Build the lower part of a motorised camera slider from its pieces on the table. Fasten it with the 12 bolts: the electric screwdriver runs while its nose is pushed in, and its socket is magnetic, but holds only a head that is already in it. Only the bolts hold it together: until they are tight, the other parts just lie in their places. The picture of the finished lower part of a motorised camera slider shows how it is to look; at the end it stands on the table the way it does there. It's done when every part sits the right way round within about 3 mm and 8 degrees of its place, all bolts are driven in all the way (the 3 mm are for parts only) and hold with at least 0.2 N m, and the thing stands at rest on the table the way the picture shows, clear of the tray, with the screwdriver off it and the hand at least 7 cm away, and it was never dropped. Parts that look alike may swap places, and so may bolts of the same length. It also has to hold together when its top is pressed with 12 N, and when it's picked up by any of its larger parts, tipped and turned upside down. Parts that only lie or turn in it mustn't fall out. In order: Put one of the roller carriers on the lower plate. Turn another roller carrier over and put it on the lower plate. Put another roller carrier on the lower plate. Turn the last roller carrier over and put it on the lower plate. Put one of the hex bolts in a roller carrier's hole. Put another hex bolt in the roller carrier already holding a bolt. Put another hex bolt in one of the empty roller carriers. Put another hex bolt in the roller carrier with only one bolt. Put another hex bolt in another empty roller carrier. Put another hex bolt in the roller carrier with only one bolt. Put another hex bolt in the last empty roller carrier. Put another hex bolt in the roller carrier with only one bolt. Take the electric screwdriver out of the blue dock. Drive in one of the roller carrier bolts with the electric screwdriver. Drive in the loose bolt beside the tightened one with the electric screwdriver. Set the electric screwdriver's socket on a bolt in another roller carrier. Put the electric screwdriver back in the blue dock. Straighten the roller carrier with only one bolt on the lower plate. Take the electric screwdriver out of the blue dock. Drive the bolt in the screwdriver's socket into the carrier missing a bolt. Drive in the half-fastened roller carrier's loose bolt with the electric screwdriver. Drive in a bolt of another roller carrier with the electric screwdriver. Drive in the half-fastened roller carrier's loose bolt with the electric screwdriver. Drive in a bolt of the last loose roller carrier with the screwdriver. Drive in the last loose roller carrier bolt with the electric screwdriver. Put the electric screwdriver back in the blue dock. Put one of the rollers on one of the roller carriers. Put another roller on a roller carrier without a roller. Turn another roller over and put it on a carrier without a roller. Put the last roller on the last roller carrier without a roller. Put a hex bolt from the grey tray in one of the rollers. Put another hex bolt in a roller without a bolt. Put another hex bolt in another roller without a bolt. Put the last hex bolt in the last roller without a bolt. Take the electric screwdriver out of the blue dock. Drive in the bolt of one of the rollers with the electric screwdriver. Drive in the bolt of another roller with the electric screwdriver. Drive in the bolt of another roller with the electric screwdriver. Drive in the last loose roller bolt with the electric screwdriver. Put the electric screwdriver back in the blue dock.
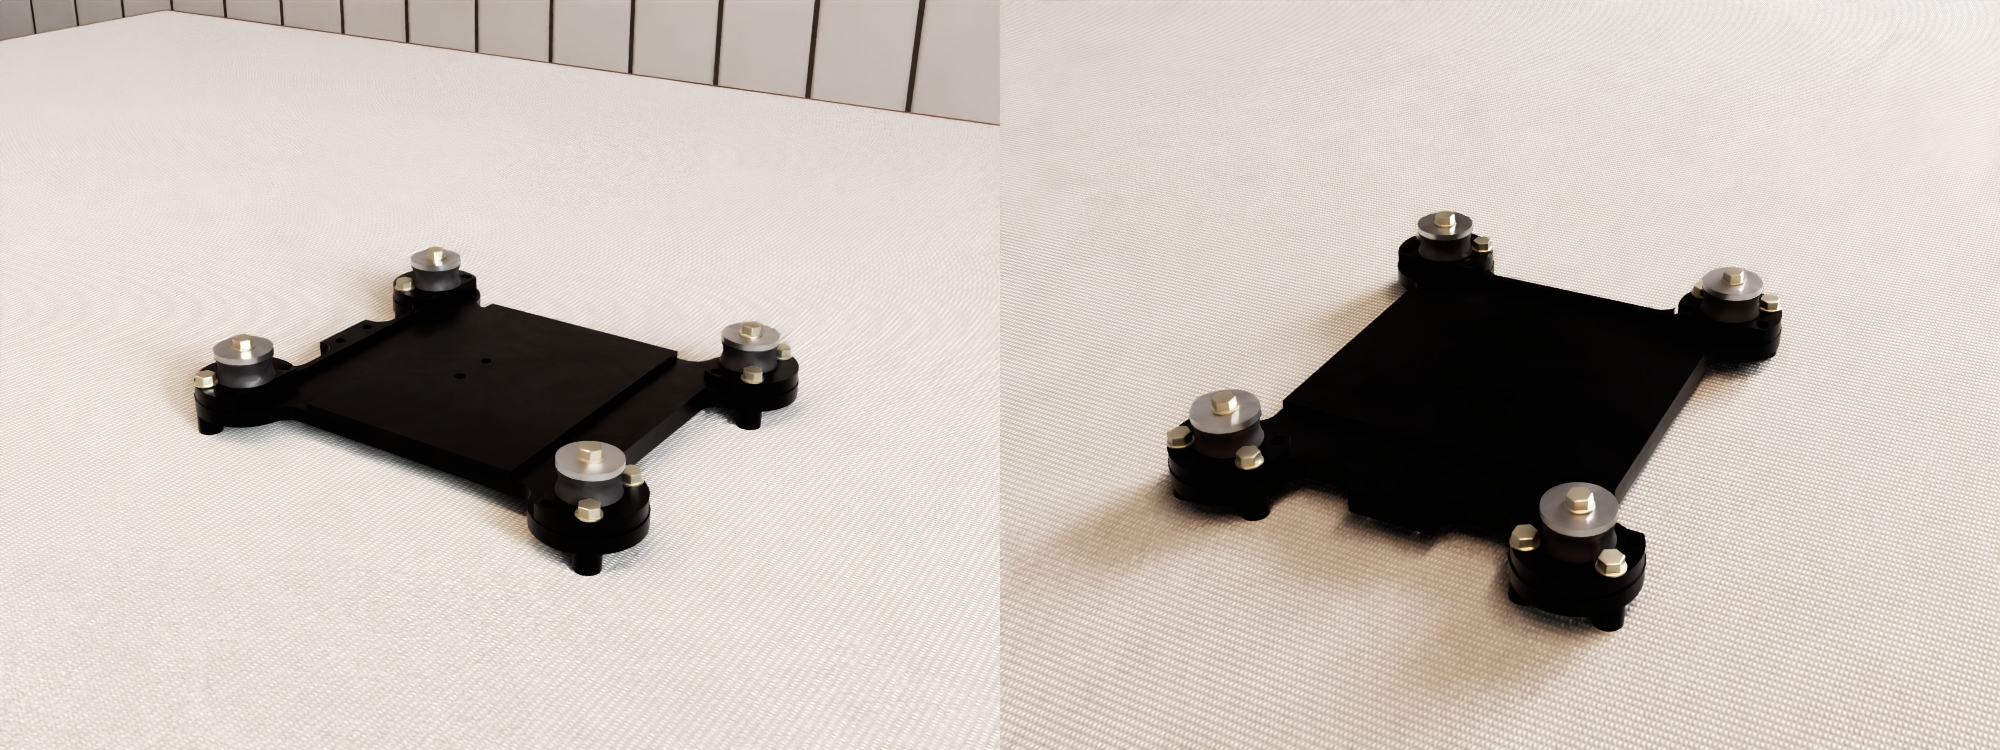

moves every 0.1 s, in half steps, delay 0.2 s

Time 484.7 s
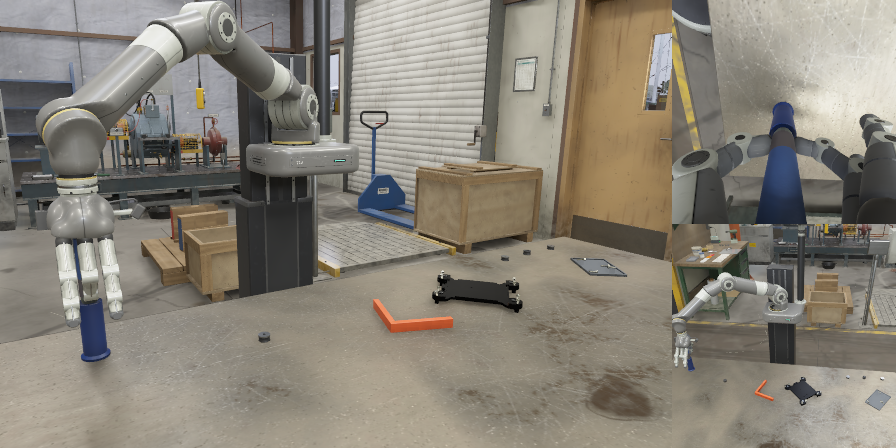C513 R393577454500600500551500414023t500474657i530602673m500521660r470603673e432457529

Ri500498501
Ri500498501r500498501
Rr500497501
hold
Ri500499500
hold
Ri500499500
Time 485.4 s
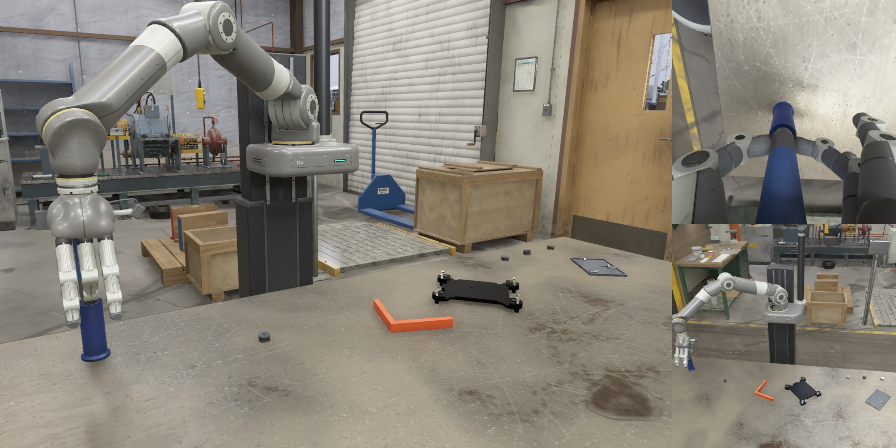C513 R393577454500600500551500414023t500474657i530595676m500521660r470595676e432457529

Ri500498501
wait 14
R500496500
R500484500
R500466500
R502446499
R502432499
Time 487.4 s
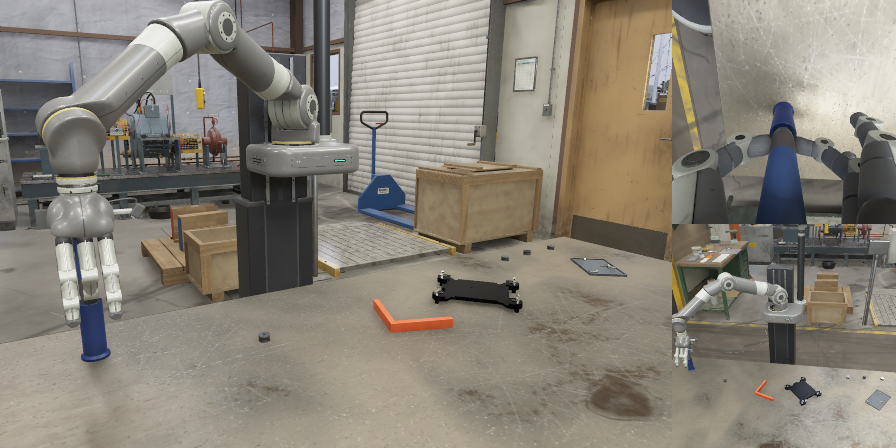C513 R393576454500600500551500414023t500474657i530595677m500520660r470595676e432456530

R502420499
R502412499
R506408500
R517414504502500499500
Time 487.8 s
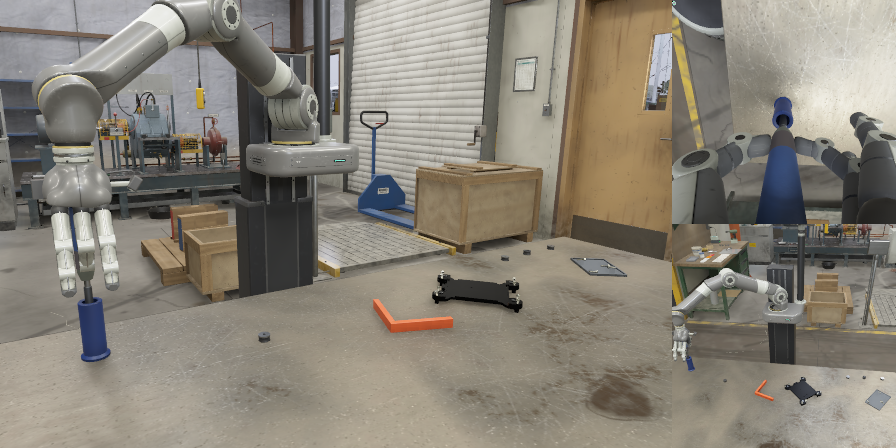C513 R393562453500600499551500414023t500474657i530595677m500520660r470595676e434449533

R543428516
R567442527m500475485
R585452533
R589460535
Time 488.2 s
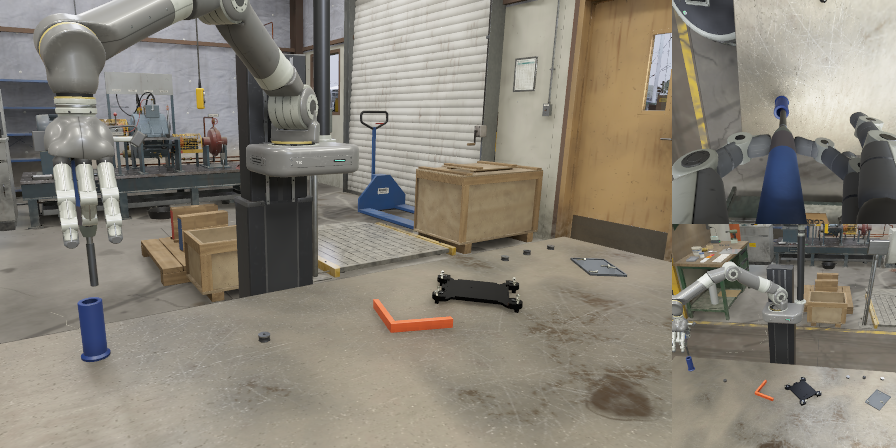C513 R399543456500600499551499414023t500474657i530595677m500520660r470595676e441435540

R591462533
R592462535
R593466536
R593474539
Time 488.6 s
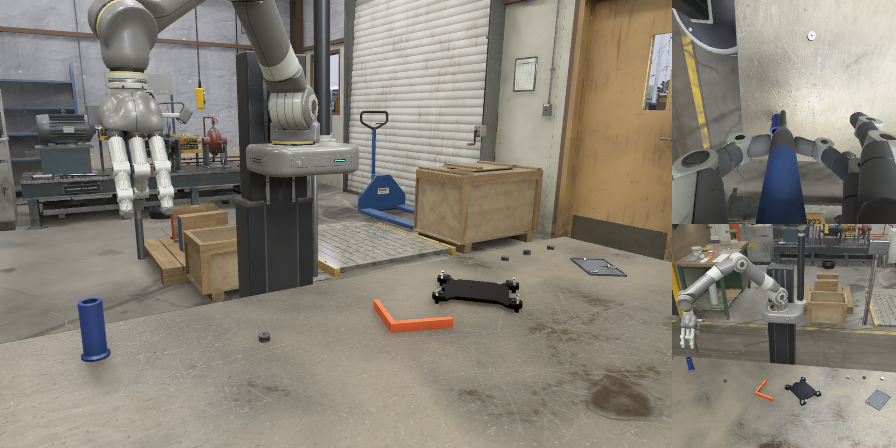C513 R417535462500600499551499414023t500474657i530595677m500520660r470595676e449425547

R593480539
R595484538
R595488535
R595492535
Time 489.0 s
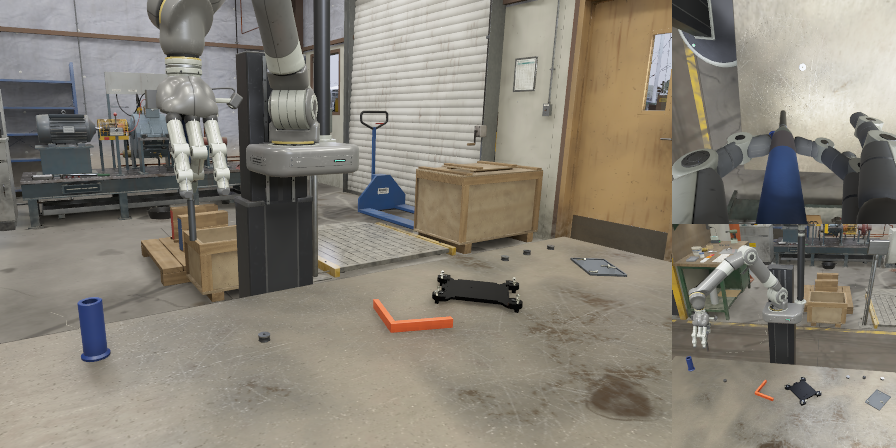C513 R440528471500600499551499414023t500474657i530595677m500520660r470595676e461414559

R595494535
R596496537
R595498538
R595498538
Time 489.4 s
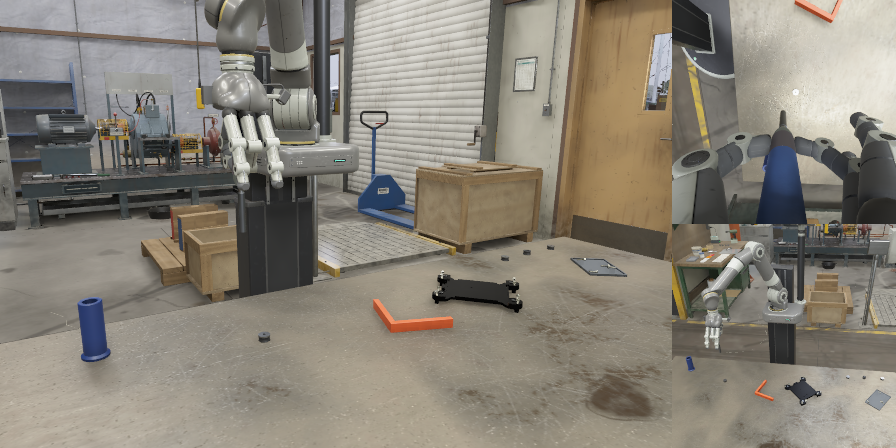C513 R462527479500600499551500414023t500474657i530595677m500520660r470595676e468409567

R593498536
R596500537
R595504535
R593510536
